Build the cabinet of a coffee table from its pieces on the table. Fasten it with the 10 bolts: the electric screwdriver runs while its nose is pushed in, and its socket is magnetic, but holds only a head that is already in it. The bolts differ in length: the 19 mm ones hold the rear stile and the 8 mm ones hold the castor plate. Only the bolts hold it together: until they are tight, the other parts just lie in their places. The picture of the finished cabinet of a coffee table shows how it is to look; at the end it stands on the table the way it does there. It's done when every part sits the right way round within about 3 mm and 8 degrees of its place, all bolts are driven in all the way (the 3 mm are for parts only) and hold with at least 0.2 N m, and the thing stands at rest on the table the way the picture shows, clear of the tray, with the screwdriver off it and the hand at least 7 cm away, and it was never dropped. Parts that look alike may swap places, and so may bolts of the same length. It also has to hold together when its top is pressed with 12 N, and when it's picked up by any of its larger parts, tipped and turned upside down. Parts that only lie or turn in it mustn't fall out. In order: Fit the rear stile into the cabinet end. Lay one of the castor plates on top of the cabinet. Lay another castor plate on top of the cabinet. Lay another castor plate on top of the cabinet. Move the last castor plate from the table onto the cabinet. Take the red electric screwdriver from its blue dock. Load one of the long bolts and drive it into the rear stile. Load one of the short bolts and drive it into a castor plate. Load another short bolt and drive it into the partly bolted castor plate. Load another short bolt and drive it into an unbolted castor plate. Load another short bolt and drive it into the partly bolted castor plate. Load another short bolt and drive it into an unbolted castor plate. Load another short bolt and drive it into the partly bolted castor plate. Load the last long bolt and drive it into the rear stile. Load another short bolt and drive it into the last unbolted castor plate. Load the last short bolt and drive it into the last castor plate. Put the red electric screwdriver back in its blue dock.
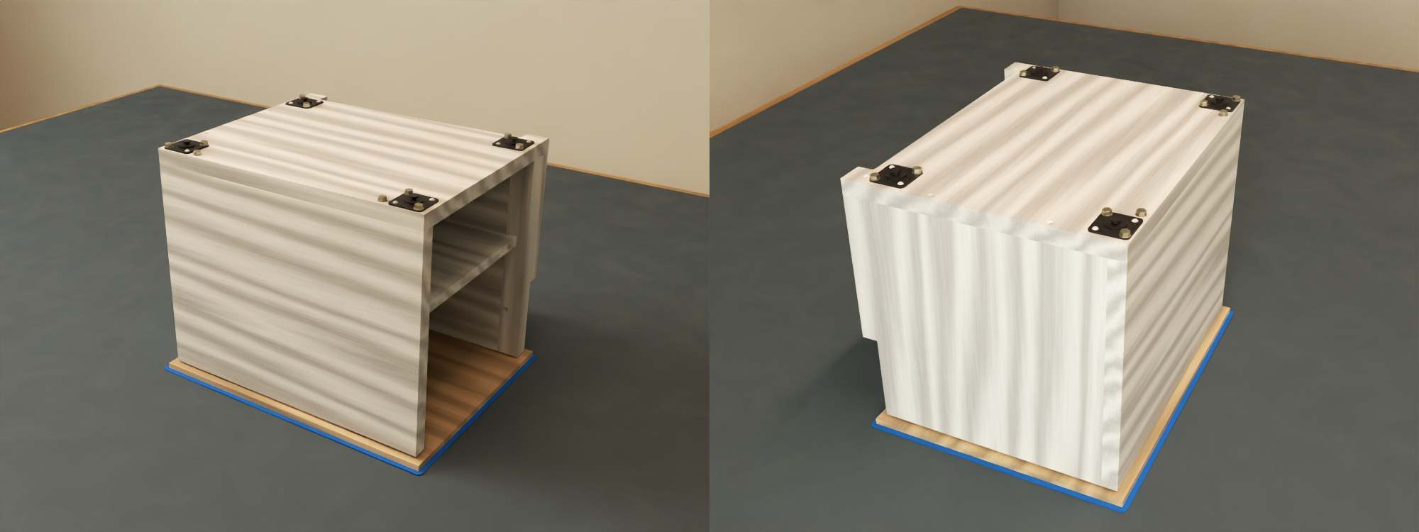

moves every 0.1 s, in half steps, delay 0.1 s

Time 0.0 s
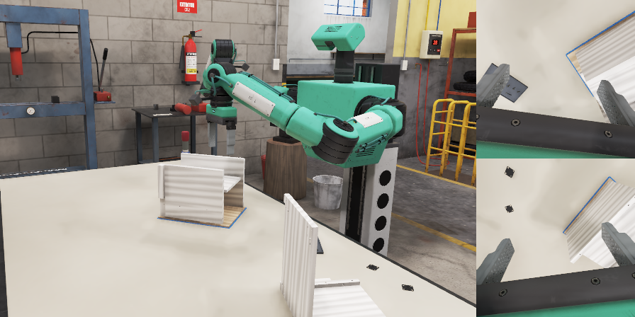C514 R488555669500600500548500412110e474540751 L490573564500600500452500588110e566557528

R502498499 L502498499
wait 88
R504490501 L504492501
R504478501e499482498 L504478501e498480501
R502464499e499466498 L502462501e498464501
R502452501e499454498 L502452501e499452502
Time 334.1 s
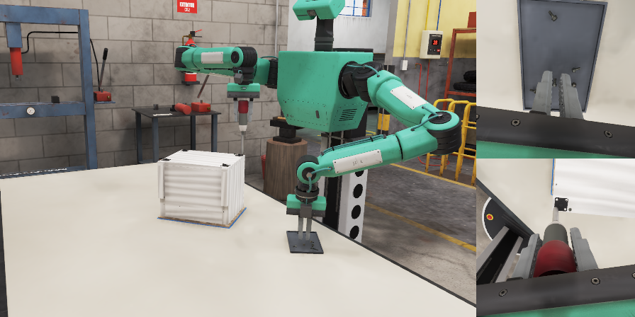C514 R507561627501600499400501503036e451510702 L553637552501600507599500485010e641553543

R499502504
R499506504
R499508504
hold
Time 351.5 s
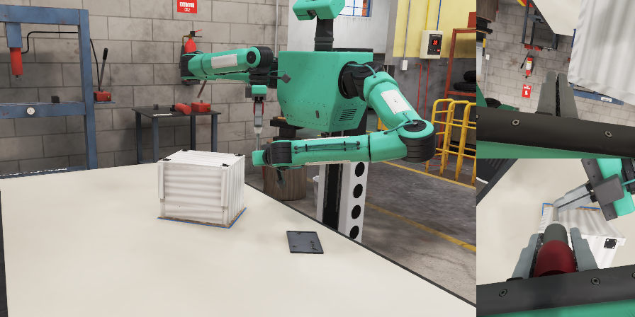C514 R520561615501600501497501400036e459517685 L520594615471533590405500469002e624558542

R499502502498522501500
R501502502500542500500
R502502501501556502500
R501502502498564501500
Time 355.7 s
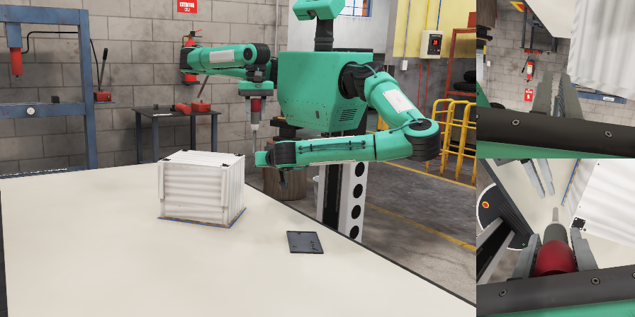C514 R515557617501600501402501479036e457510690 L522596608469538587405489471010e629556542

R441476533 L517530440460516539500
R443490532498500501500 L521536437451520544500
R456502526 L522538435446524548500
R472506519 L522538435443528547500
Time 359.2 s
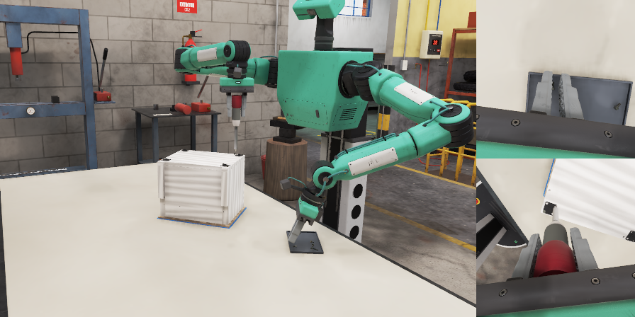C514 R501557624501600500402500479036e451511702 L543636546463593503510501599010e649548544

hold
hold
hold
hold
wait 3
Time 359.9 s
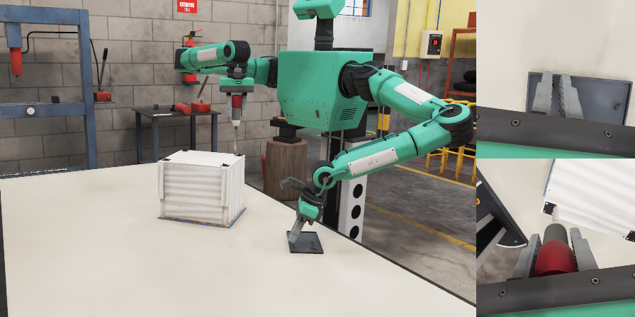C514 R501557624501600500402500479036e451511702 L543636546463593503510501599010e649548544

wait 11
R501500504
R501506504
R499512504
R501512504
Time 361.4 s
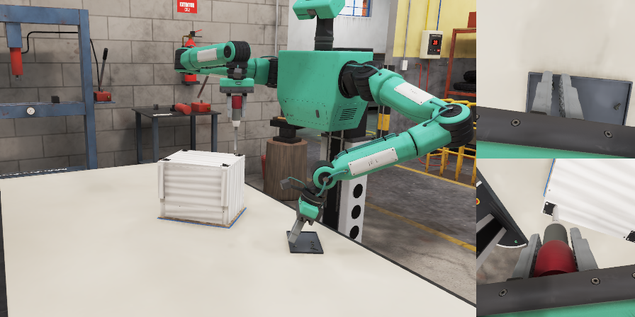C514 R501557624501600500402500479036e451512702 L543636546463593503510501599010e649548544

R501510504
R501508504
R501506504
hold
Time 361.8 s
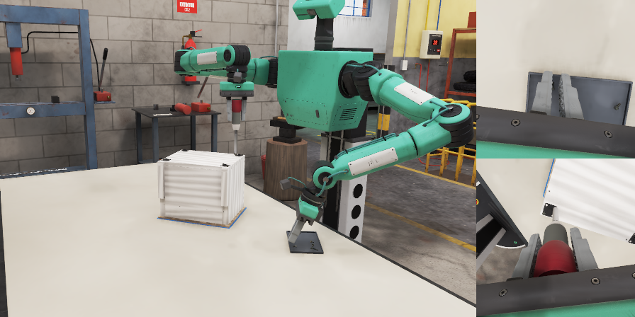C514 R501560624500600500402500479036e451514702 L543636546463593503510501599010e649548544

hold
hold
hold
hold
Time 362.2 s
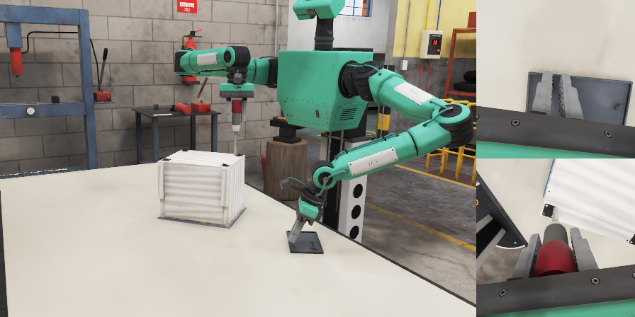C514 R501561624500600500402500479036e451514703 L543636546463593503510501599010e649548544

hold
hold
hold
hold
R501500502
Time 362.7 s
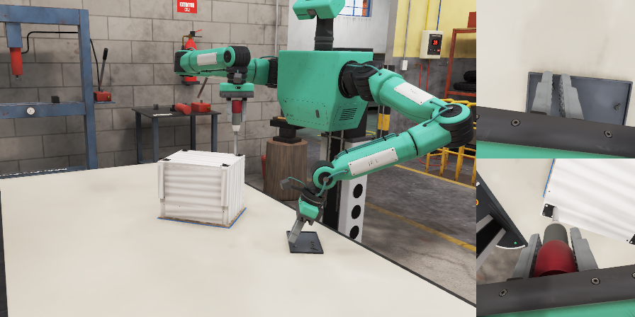C514 R501561624500600500402500479036e451514703 L543636546463593503510501599010e649548544

R501502502
R501502504
hold
hold
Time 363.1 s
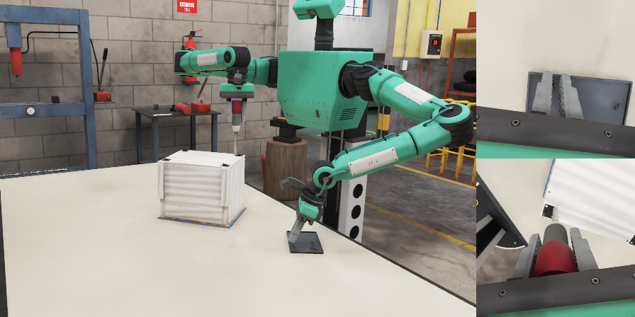C514 R501561624500600499402500479036e451514702 L543636546463593503510501599010e649548544

hold
hold
hold
hold
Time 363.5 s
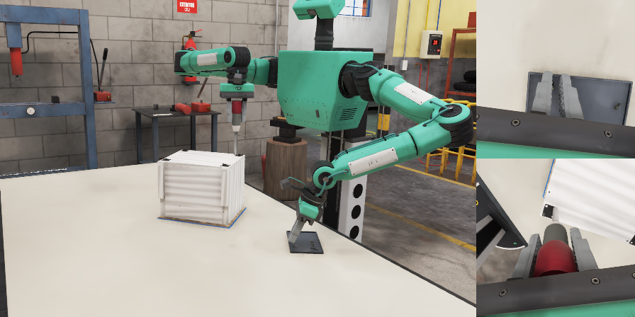C514 R501561624500600499402500479036e451514703 L543636546463593503510501599010e649548544

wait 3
R499500504
R497498505
hold
hold
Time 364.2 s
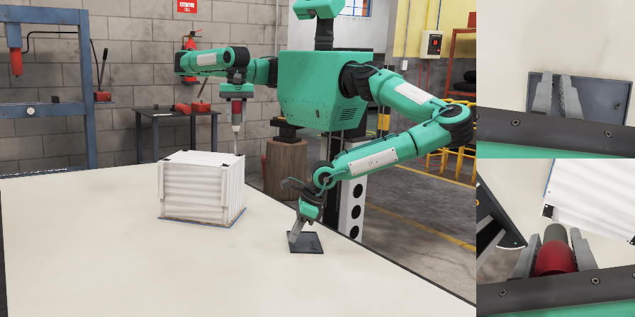C514 R501561624501600499402501479036e450514703 L543636546463593503510501599010e649548544

R501500504
R503500503
hold
hold
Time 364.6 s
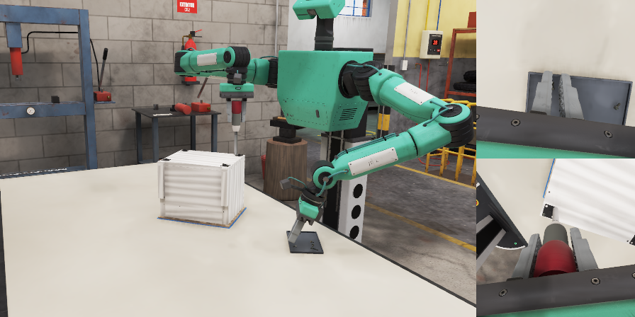C514 R501561624500600499402500479036e450514703 L543636546463593503510501599010e649548544

hold
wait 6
R501502504
R501506504
hold
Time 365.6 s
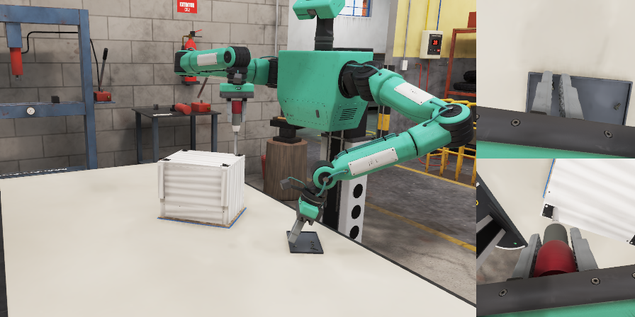C514 R501561624500600499402500479036e451514703 L543636546463593503510501599010e649548544

hold
hold
hold
R499504504
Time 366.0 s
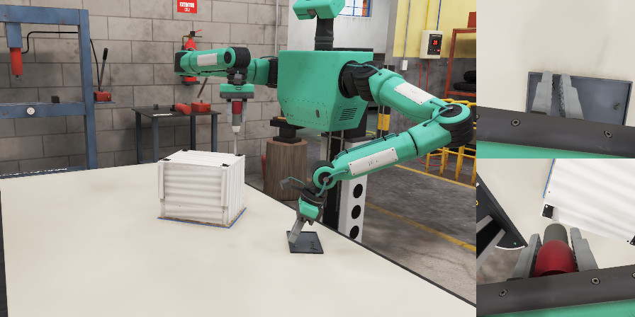C514 R501562624500600499402500479036e451514703 L543636546463593503510501599010e649548544

L501502502
L499506502
R501506504502500499500 L499510502
L499512502
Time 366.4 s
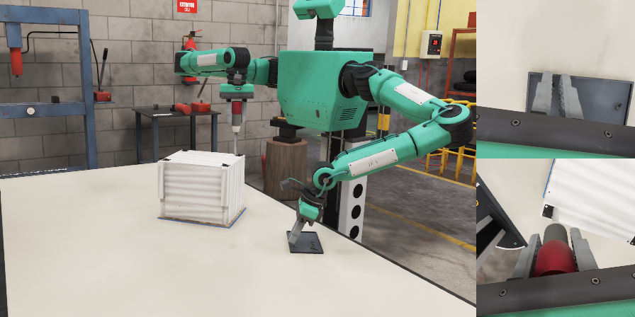C514 R501562624501600499402500479036e450515703 L543637546463593503510501599010e648548544

L501512502
L501508502
R501504504
hold
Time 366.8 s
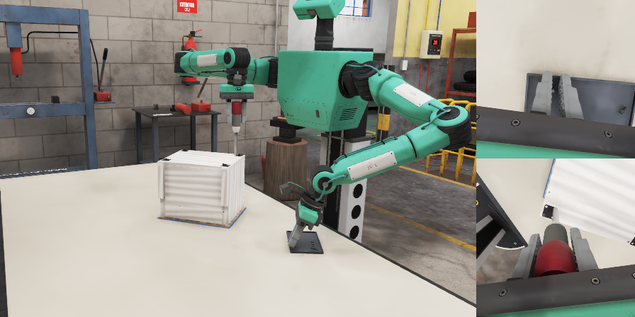C514 R501562624500600499402500479036e450515703 L543640546463593503510501599010e648549544

R501506504 L501498504500500500503
L501498504500500500503
L501498502500500500494
hold
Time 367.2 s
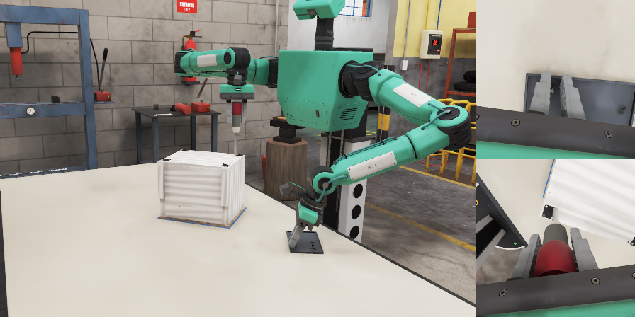C514 R501562624500600499402500479036e450515702 L543640546463593503510501599004e648549544

hold
R501506504
hold
L503496503
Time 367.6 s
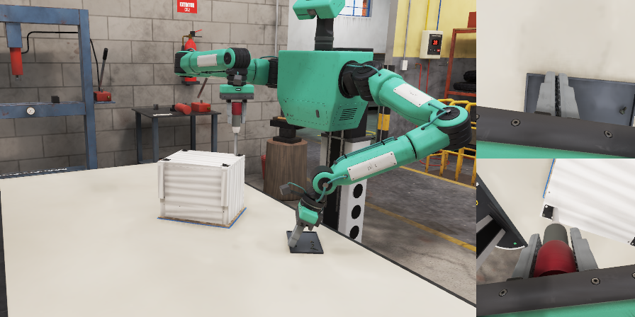C514 R501563624500600499402500479036e451515702 L543640546463593503510501599003e648549544

hold
L504498501
L506500500499500498500
R499506504 L506498500499500496500
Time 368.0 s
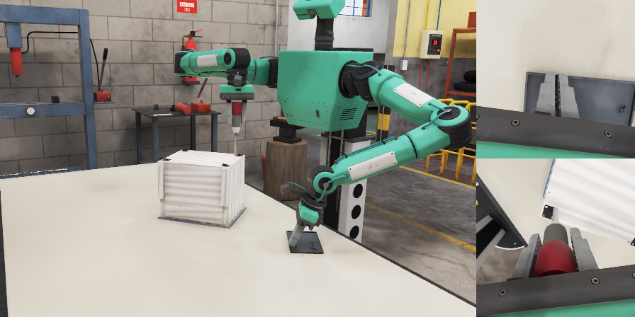C514 R501563624500600499402500479036e451515702 L543640546463593503510501599003e648549544

L506498500498500494500
L504498501500500492500
R501504504 L505500503498500488500
L505500503498500486500
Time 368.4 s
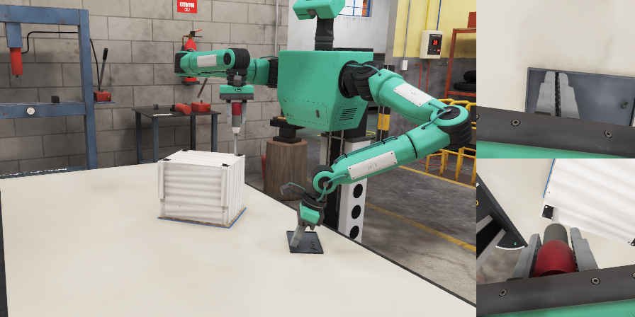C514 R501563624501600499402501479036e450515703 L545640546467594503510501599003e647549544

R501506504 L505500503497500482500
L504500501497500478500
L502500501496500474500
L502502501497500476500
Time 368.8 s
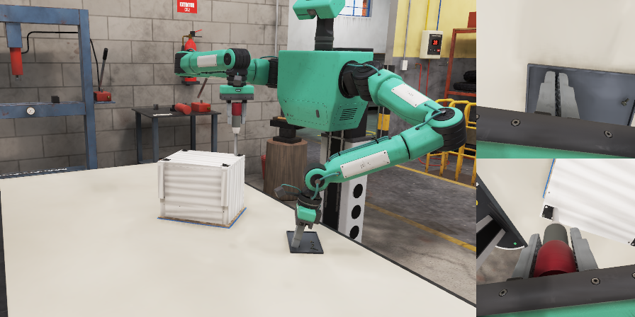C514 R501563624500600499402500479036e450515702 L546640546482598501510501599003e641551542

L502502501499500482500
L502500501499500490500
hold
hold
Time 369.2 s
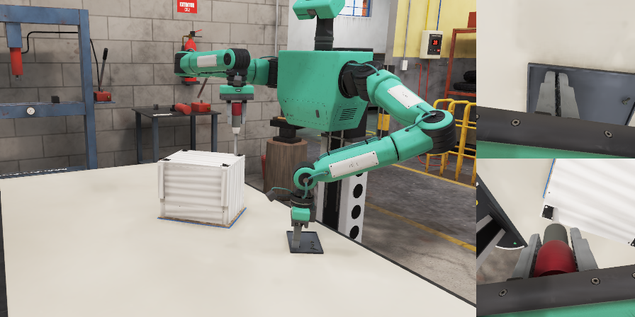C514 R501563624501600500402500479036e451515702 L546641545493600500510500599003e637552542

L501500502500500500495
hold
hold
hold
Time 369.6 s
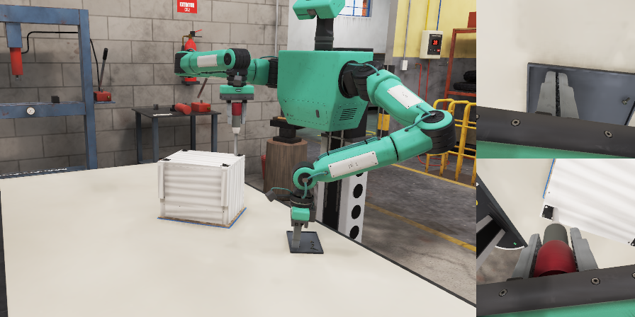C514 R501563624500600499402500479036e450515702 L546641546493600500510500599002e637552542

hold
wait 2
L501496502
L501490502
L501478502
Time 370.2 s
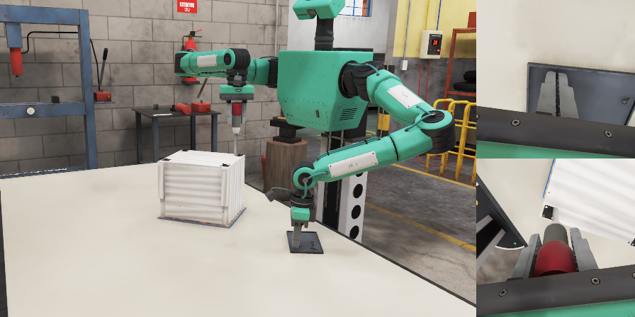C514 R501563624500600499402500479036e450515702 L546641546493600500510500599002e637552542

L501470502
L499470504
L499478504
L501488502
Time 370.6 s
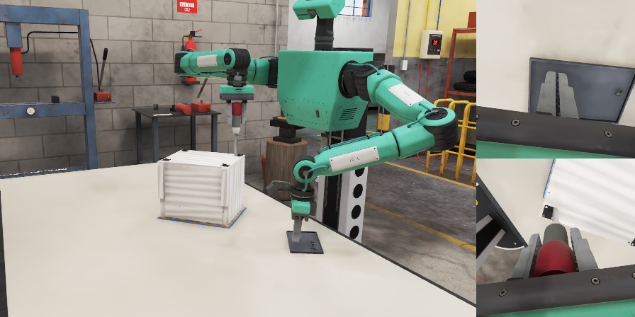C514 R501563624500600499402500479036e450515702 L546635546493600500510501599002e638550542

L501494502
hold
hold
hold
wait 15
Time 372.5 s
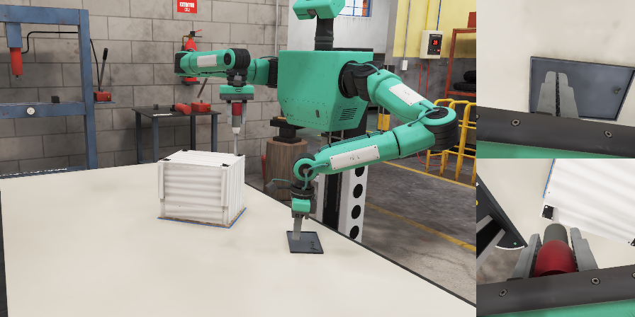C514 R501563624500600499402500479036e450515702 L546635546493600500510500599002e638549541

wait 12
R501502504 L498494507501496502500
R501496504 L495488516505490503500
R501488504 L489480533509482503500
R501482504 L485470546514472506500e497494497
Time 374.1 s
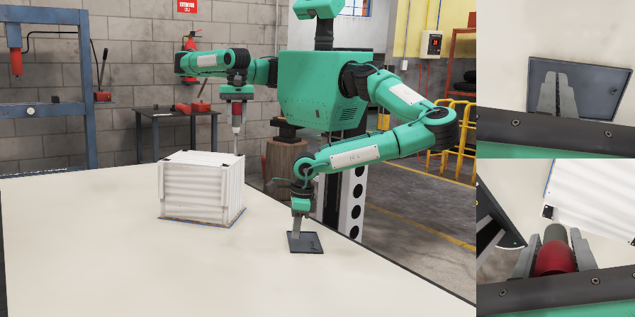C514 R501562624500600500402500479036e451515702 L545633548492600502505498600002e638550542

R507470502500506500500 L478460559523460508500
R513462500500514500500 L475454568530450508500
R520464496500530500500 L473454575538442507500
R529470493500544500500 L474456573542438506500
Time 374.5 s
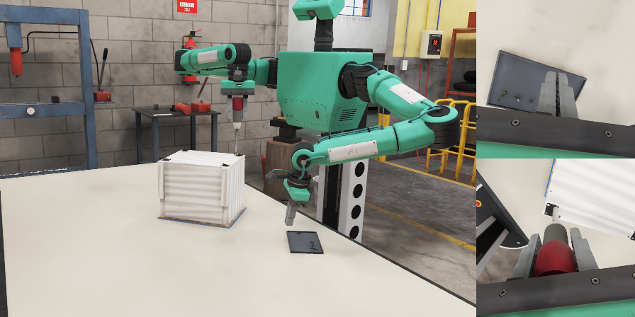C514 R502557624501600500401501486036e452511700 L540625560483597516474480595002e640549541

R538478486500560500500 L474458571547434502500
R547486482498572501500 L474462571552434499500
R551492482498578501500 L474462571555436494500
R550494485500576500500 L476462572556438491500e503506503
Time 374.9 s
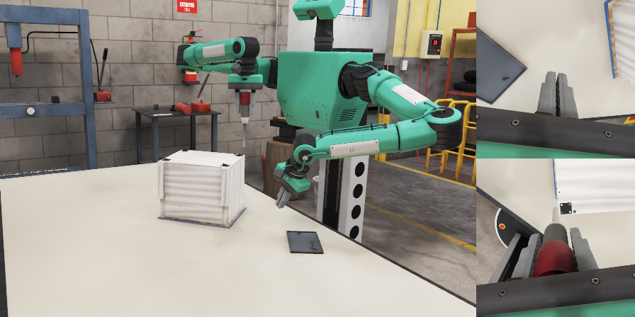C514 R511553620500600500406501533036e456506693 L534617575469587538436452559002e642550542

R542500487500564500500 L474462573559442486500
R533508490500550500500 L474462573560444484500
R522514495500534500500 L473462575561448481500
R513514500500520500500 L473460577564452478500
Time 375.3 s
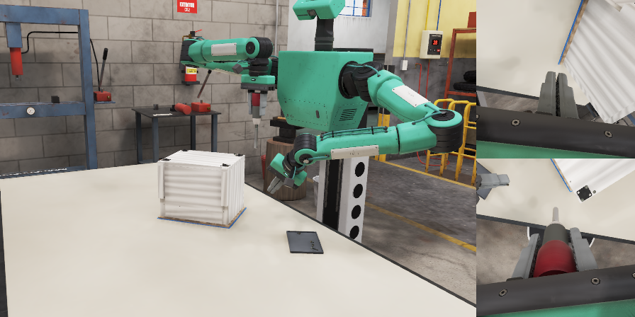C514 R519555617500600500429500570036e460504687 L528609590457570556416446503002e642553543

R505512503 L474462579565458474500
R501508504 L476462580567462471500
R501504502 L479462573561468473500
R501500502498500501500 L481462562554474477500e485520505
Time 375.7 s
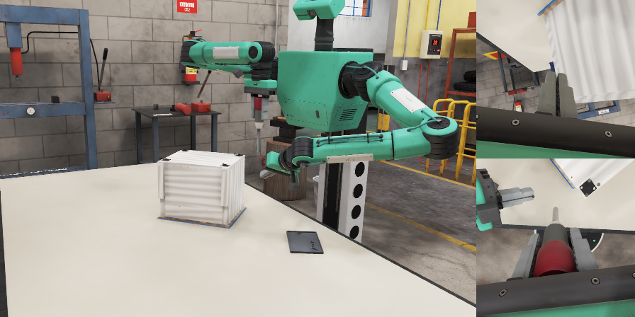C514 R520557617500600500433500574036e460505687 L523601607449548571414474456002e639558544

L485464546541482483500
R501496504 L489470533528488487500
L496478520517494493500
L499486511
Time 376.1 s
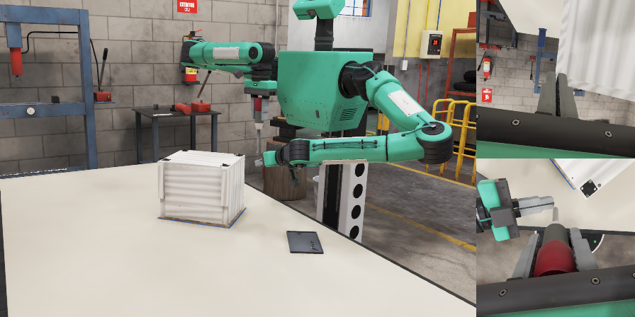C514 R520558617500600499433500574036e460505687 L520594615444534576419498441002e637560545

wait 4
L501498502
hold
hold
hold
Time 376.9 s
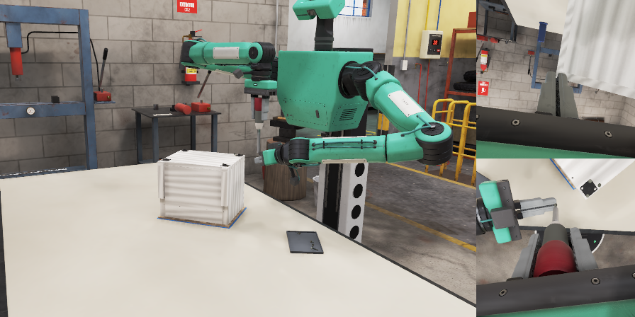C514 R520558617500600499433500574036e460505687 L520593616444533576419499441002e637560545

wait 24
R496504501
R494510500
R496512499
R498508501
R501506502
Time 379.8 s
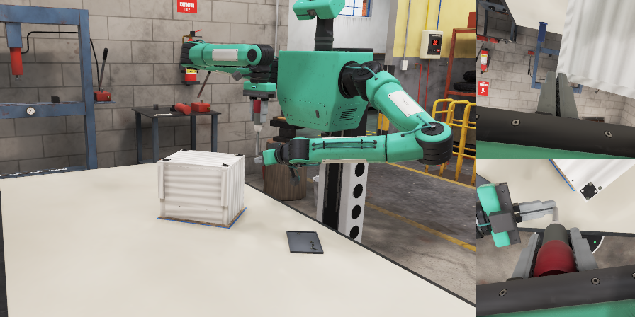C514 R519560616500600499433500574036e459506687 L520593616444533576419499441002e637560545

R501504504500498500500
R501502504500480500500
R501500504500458500500
R501500504500442500500
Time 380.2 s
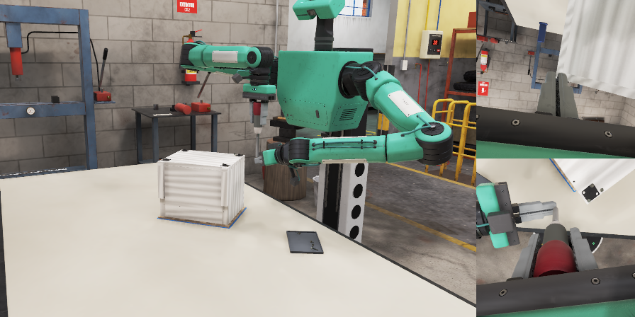C514 R519561616500600500425500567036e459508687 L520594616444534576419499441002e637560545

R501498502500436500500
R501496502500436500500
R501496504500436500500
R501498504500434500500
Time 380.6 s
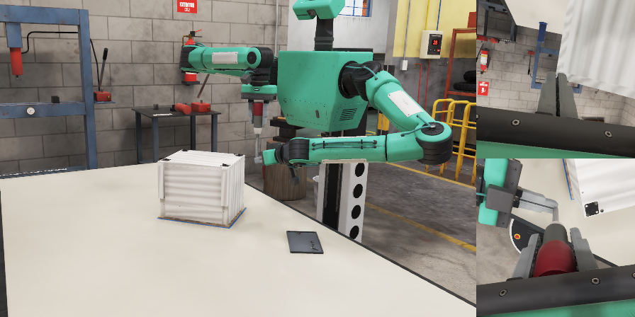C514 R519561616500600500403500526036e459510686 L520593616444533576419499441001e637560545

R501498502500434500500
R501496502500436500500
R501496504500436500500
R501496504500434500500
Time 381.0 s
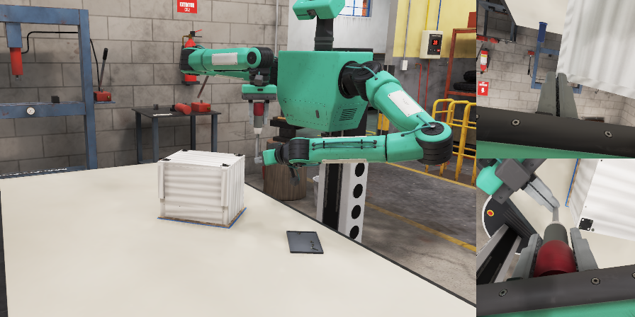C514 R519561616500600500403500478036e459512686 L520593616444533576419499441002e637560545

R501498504500438500500
R501498504500470500500
R501500504500506500500
R501498504500514500500
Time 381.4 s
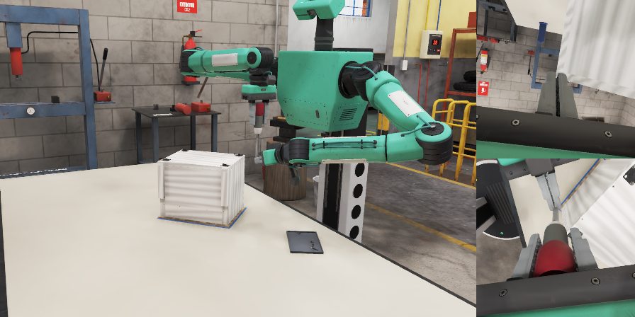C514 R519562616500600500414500449036e459513686 L520593616444533576419499441002e637560545

hold
R499496504
hold
hold
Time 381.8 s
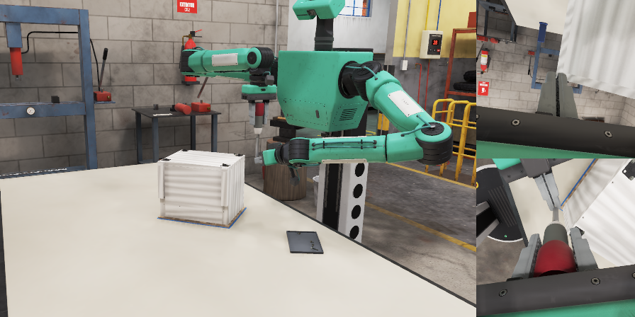C514 R519562616500600500412500453036e459513686 L520593616444533576419499441001e637560545

hold
hold
hold
hold
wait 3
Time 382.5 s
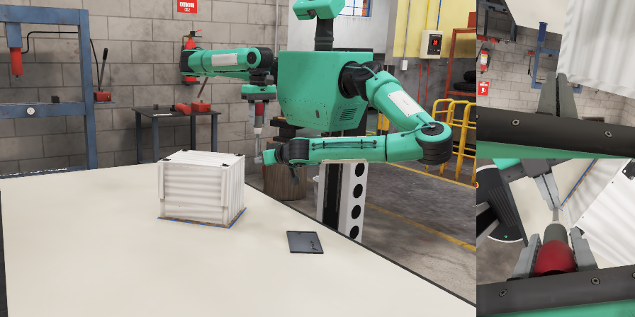C514 R519562616500600500412500453036e459513686 L520593616444533576419499441001e637560545

hold
hold
hold
hold
hold
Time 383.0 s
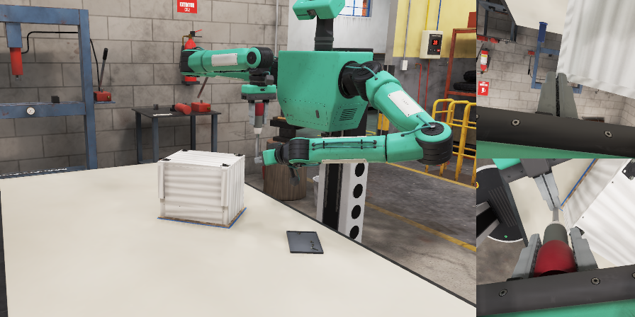C514 R519562616500600500412500453036e459513686 L520593616444533576419499441001e637560545

L501498502500500500514
L501498502500500500509
hold
R501492502 L504498499
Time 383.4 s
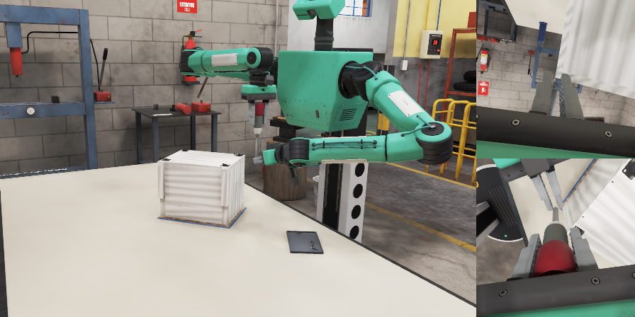C514 R519562616500600500412500453036e459513686 L520593615444533576419499441010e637560545

R501484502 L506498494
R492476500498502501500 L516502483494500500500
R479470498498504501500 L522508470486500502500
R459466496500508500500 L528516456474500504503
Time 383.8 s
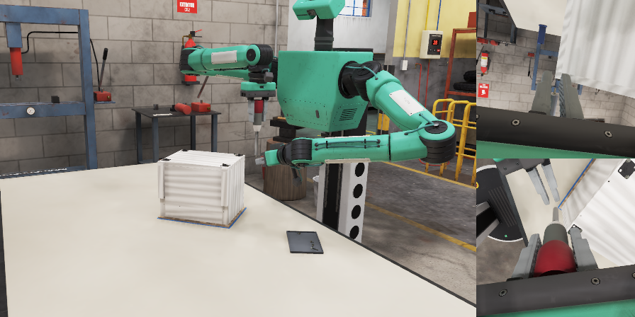C514 R518559615500600500411500454036e459512686 L522594612444536575419497441010e639559545

R441466491500510500500 L534526441461502503500
R423472488500512500500 L537534430449506503500
R410482488500516500500 L538542426440510504496
R402488488500518500500 L537546424436512503500
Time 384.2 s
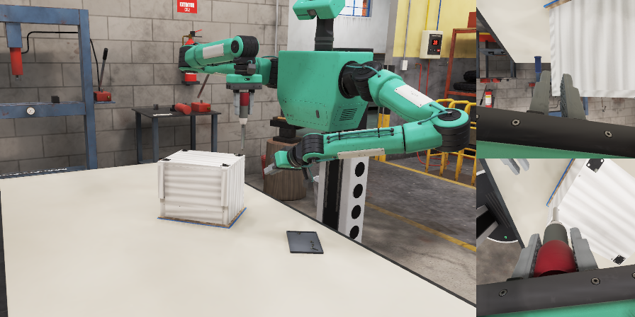C514 R504553612500600500408500461036e457509691 L529600599445555562418478447013e647551544

R396490488498518501500 L541548423433516500500
R396492488498516501500 L541548423432518496500
R395494486498516501500 L541548423433520493500
R394496482500516500500 L542546420436522490500
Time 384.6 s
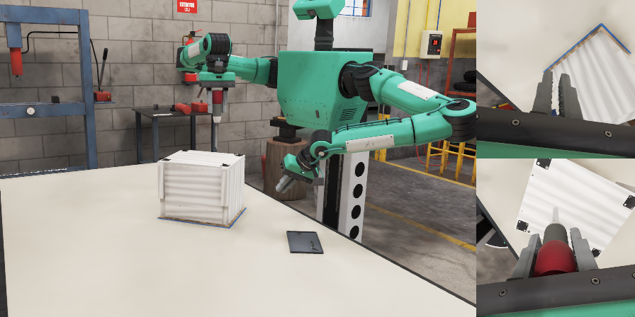C514 R482551609501600500404501473036e454510696 L538611582452580535413459474009e653544544

R394496482500518500500 L544544418437524486500
R398496481498518501500 L544542418438526481500e493494496
R403498484499516502500 L546542419439526477500
R416504486499514502500 L545540421442526476500
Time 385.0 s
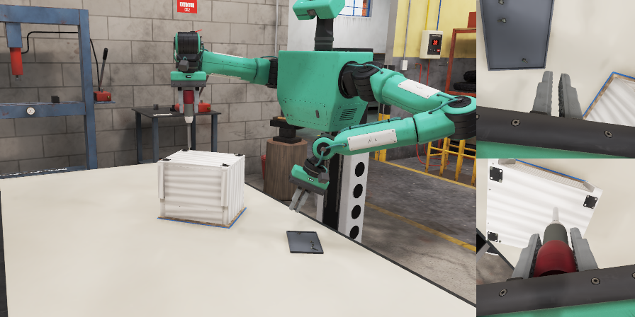C514 R459551604501600500401501486036e453511697 L548621563465594502407465509009e654542544

R430510490500512500500 L544542426448526472500
R448512493500508500500 L537540436456522474500
R468514497499506502500 L528538449466518477500
R485512500 L520534464476512484500
